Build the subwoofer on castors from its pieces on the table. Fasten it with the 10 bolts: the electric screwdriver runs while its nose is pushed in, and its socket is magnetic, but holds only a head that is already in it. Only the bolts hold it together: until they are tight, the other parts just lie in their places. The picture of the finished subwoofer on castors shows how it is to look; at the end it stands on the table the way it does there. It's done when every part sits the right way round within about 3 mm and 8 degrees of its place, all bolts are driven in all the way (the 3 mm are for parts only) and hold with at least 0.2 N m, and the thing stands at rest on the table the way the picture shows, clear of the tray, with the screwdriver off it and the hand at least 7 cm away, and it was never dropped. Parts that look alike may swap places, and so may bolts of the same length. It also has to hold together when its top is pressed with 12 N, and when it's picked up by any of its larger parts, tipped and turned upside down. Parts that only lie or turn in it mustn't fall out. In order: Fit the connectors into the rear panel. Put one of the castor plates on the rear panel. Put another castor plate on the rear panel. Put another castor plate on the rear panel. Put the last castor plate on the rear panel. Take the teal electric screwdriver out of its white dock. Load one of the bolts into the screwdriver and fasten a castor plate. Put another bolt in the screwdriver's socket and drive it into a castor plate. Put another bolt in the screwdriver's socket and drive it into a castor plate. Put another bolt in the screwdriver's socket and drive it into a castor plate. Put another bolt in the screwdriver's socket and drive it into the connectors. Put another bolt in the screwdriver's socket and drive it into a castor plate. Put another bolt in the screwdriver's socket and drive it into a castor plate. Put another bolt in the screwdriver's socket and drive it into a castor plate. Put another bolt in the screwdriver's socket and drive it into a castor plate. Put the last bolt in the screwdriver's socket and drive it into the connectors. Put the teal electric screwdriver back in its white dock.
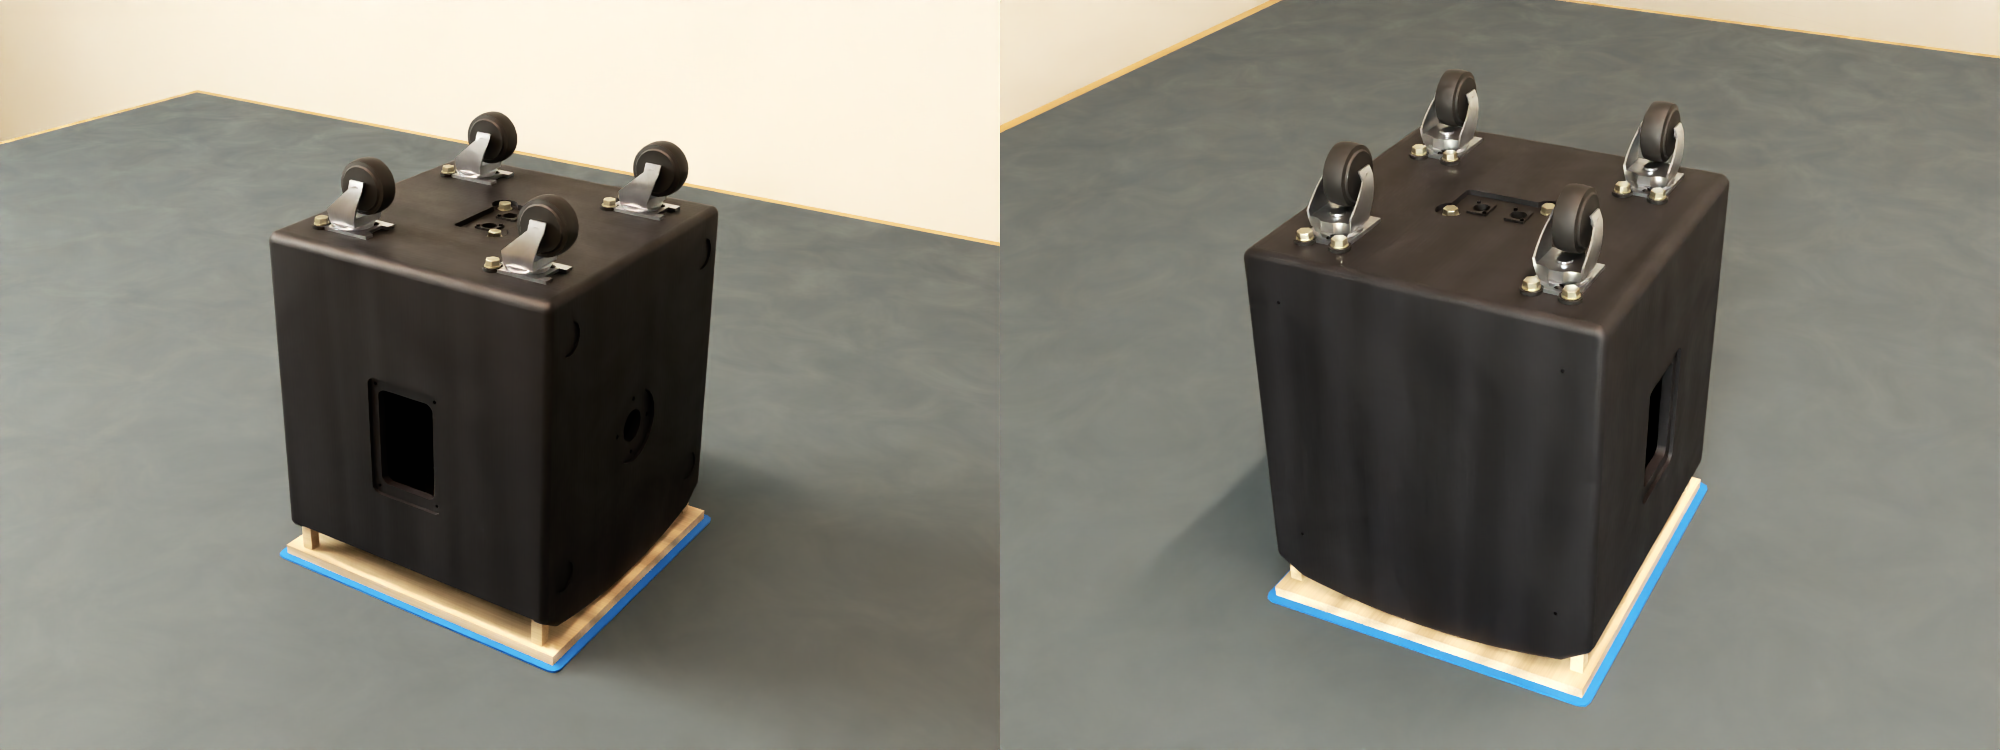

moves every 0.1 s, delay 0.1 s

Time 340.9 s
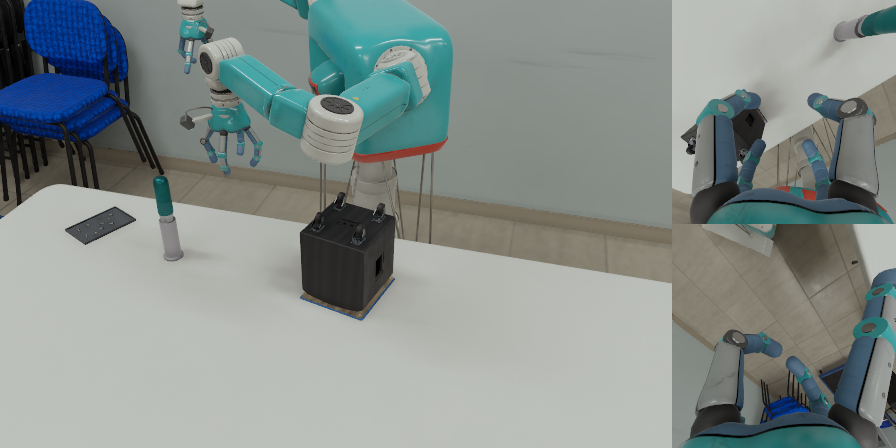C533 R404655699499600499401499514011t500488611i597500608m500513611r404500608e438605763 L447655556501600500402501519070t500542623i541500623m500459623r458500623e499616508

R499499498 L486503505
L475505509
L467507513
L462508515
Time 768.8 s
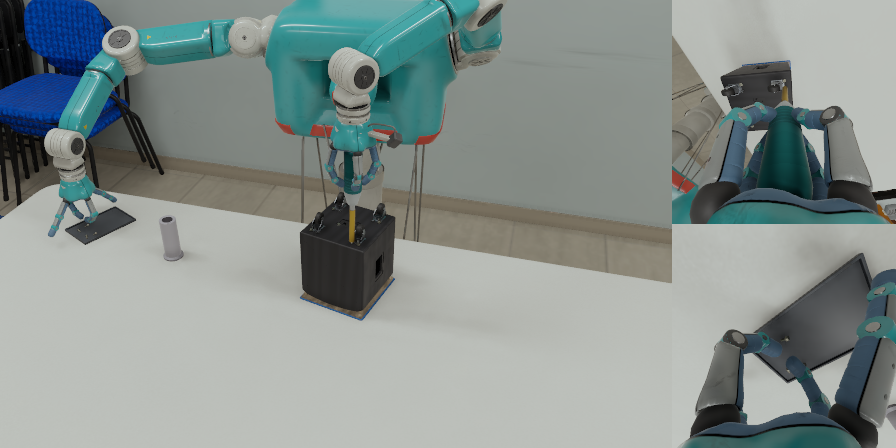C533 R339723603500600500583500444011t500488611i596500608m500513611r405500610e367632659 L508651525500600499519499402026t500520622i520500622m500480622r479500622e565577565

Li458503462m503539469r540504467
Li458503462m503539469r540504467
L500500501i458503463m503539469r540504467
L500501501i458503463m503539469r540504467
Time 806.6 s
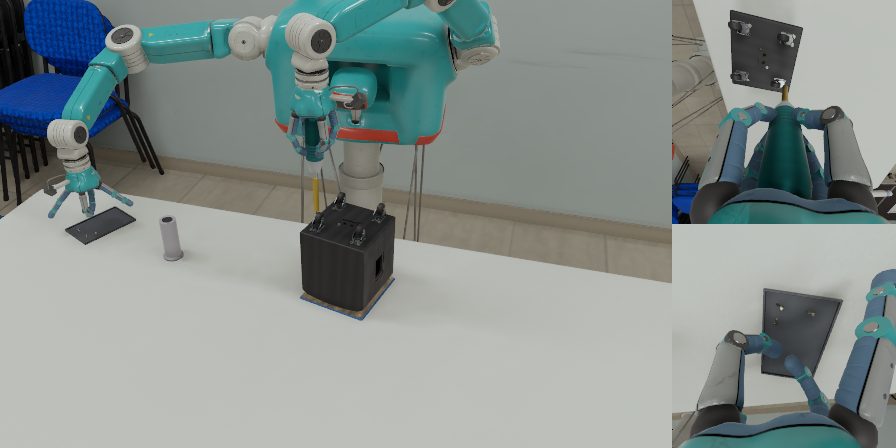C533 R342718600505600497492503600008t500489611i596500608m500511611r404500609e367637661 L490639535500600500546500411026t500520622i520500622m500480622r479500622e547571577

R486510498503514504500 Li458502462m502540467r540503467
R494507499 Li458502462m502540467r540503467
R498504500500502501500 Li458502462m502540467r540503467
Li458502462m502540467r540503467
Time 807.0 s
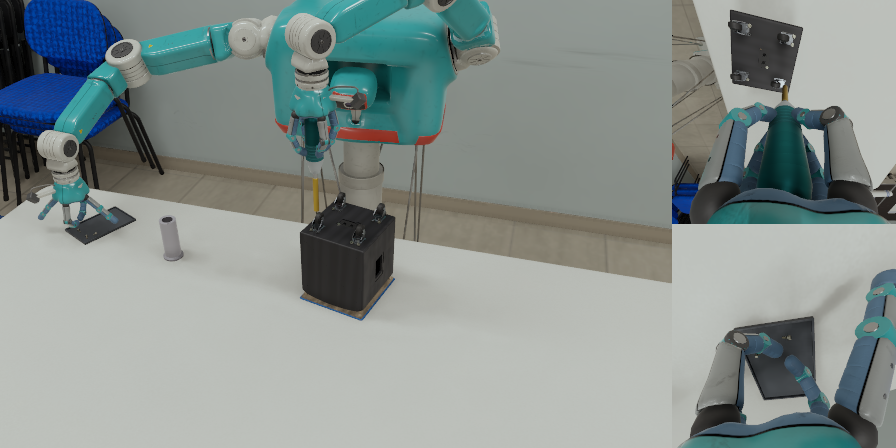C533 R337723599500600500510500600008t500489611i596500608m500511611r404500609e368641657 L490639535500600500546500411026t500520622i520500622m500480622r479500622e546571577

Li458502462m502540467r540503467
Li458502462m502540467r540503467
Li458502462m502540467r540503467
Li458502462m502540467r540503467
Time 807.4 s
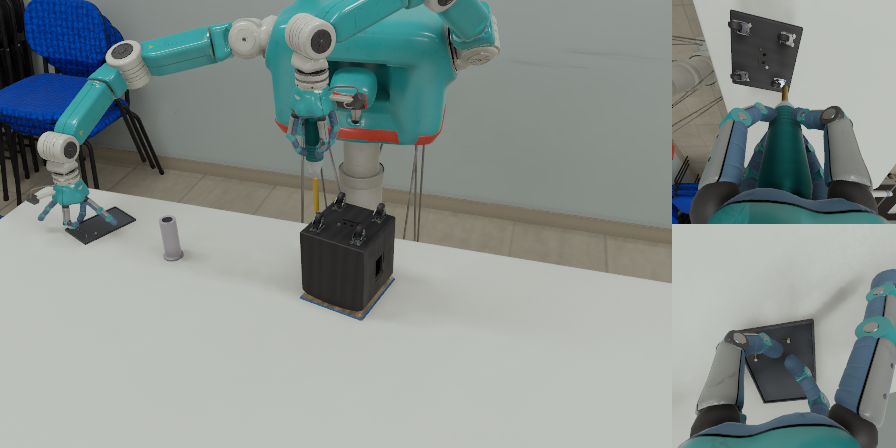C533 R337723599500600500511500599008t500489611i596500608m500511611r404500609e368641657 L490639535500600500546500411026t500520622i520500622m500480622r479500622e546571577

Li458502462m502540467r540503467
Li458502462m502540467r540503467
Li458502462m502540467r540503467
Li458502462m502540467r540503467
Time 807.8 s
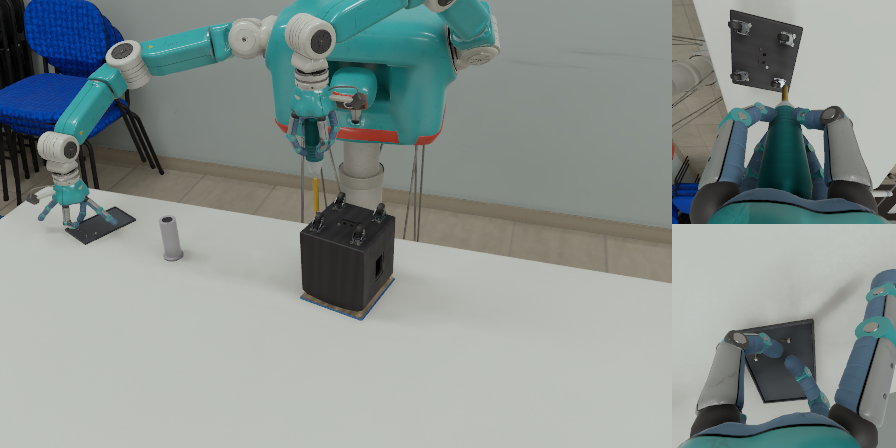C533 R337723599500600500511500599008t500489611i596500608m500511611r404500609e368641657 L490639535500600500546500411026t500520622i520500622m500480622r479500622e546571577

Li458502462m502540467r540503467
Li458502462m502540467r540503467
Li458502462m502540467r540503467
Li458502462m502540467r540503467
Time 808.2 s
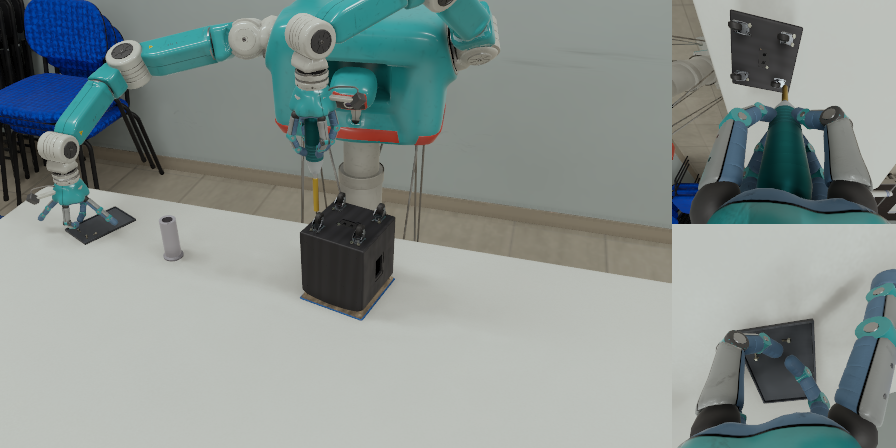C533 R337723599500600500510500599008t500489611i596500608m500511611r404500609e368641657 L490639535500600500546500411026t500520622i520500622m500480622r479500622e546571577

Li458502462m502540467r540503467
Li458502462m502540467r540503467
Li458502462m502540467r540503467
Li458502462m502540467r540503467
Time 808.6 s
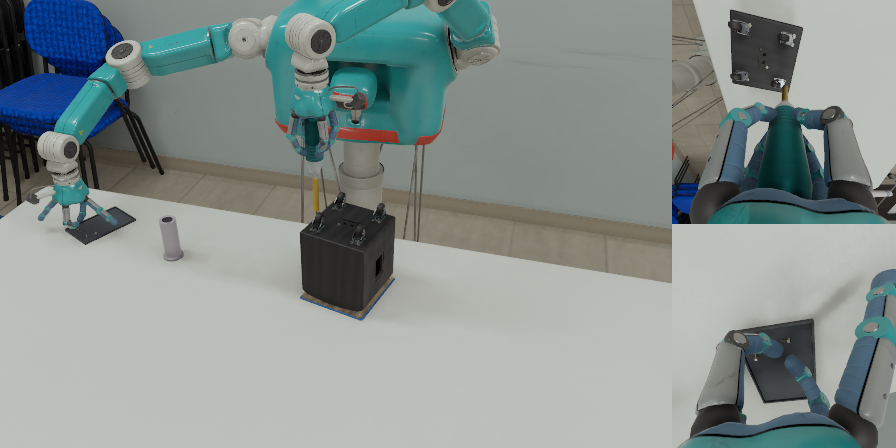C533 R337723599500600500510500599008t500489611i596500608m500511611r404500609e368641657 L490639535500600500546500411026t500520622i520500622m500480622r479500622e546571577

Li458502462m502540467r540503467
L500498501i458502462m502540467r540503467
L501500501i458502462m502540467r540503467
L501504501i458502462m502540467r540503467
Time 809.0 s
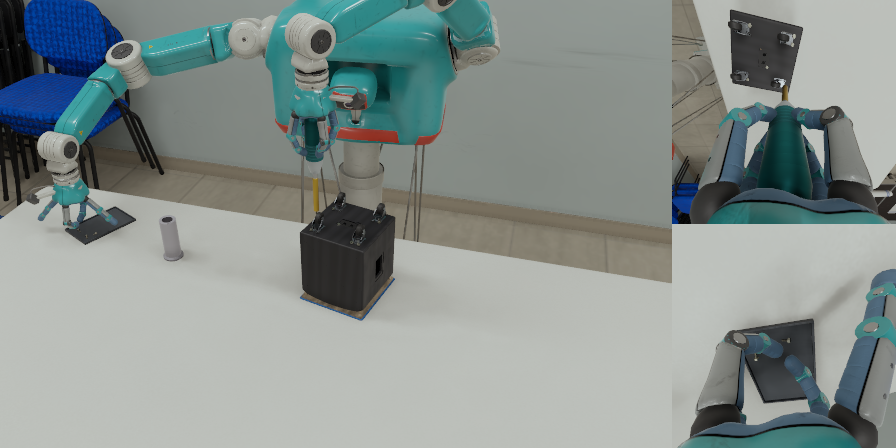C533 R337723599500600500510500599008t500489611i596500608m500511611r404500609e368641657 L490639535500600500546500411026t500520622i520500622m500480622r479500622e547572577

L501508501i458502462m502540467r540503467
L501511501i458502462m502540467r540503467
L500512501i458502462m502540467r540503467
L500512501i458502462m502541467r540503467
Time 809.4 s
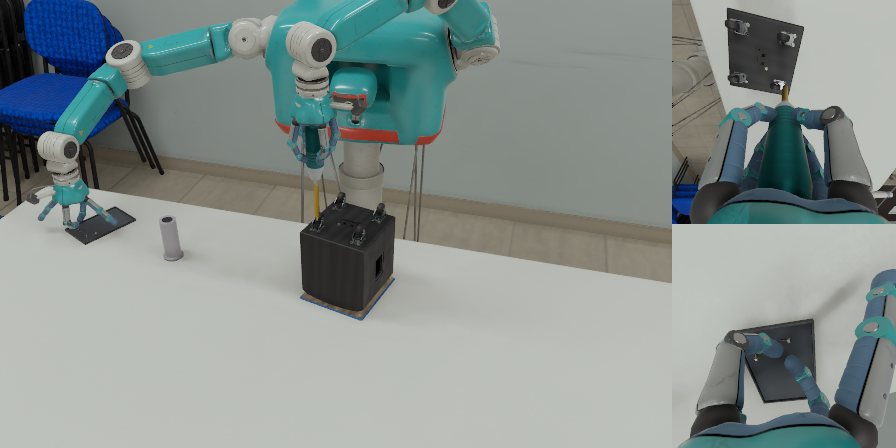C533 R337723599500600500510500599008t500489611i596500608m500511611r404500609e368641657 L490644534500600500546500411026t500520622i520500622m500480622r479500622e546573576

L500509501i458502462m502541466r540503467
L501505501i458502462m502541466r540503467
Li458502462m502540466r540503467
Li458502462m502540466r540503467
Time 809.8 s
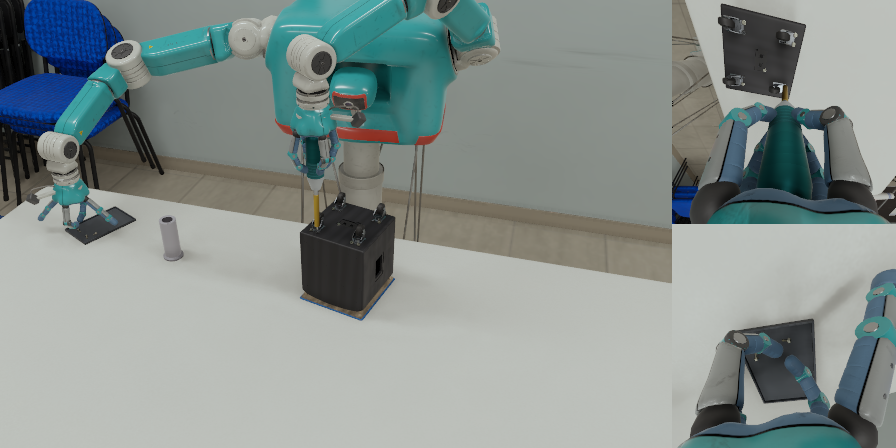C533 R337723599500600500510500599008t500489611i596500608m500511611r404500609e368641657 L490649534500600500546500411026t500520622i520500622m500480622r479500622e546574575

Li458502462m502540466r540503467
Li458502462m502540466r540503467
L500497501i458502462m502540466r540503467
Li458502462m502540466r540503467
